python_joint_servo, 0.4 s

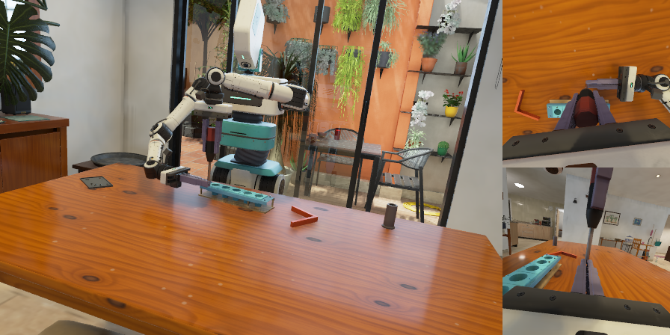R joints 39 23 -59 61 -31 55 -110, 521 42 102, 10 99 0, 99 -10 0, 3. L joints 94 13 -83 72 -88 99 61, 522 51 234, -2 0 -100, 3 -100 0, 34. Torso joints 358. Base. Camera 1725 634 500, -92 -32 -23, -35 93 10
right.servo_j([0.686, 0.405, -1.023, 1.058, -0.545, 0.963, -1.922])
right.gripper.move(0.003)
left.servo_j([1.640, 0.234, -1.446, 1.255, -1.541, 1.736, 1.057])
left.gripper.move(0.034)
torso.move(0.358)
base.move(0.000, 0.000, 0.000)

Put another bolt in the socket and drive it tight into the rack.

right.servo_j([0.686, 0.405, -1.022, 1.058, -0.544, 0.964, -1.926])
right.gripper.move(0.005)
left.servo_j([1.642, 0.234, -1.446, 1.258, -1.541, 1.737, 1.057])
left.gripper.move(0.000)
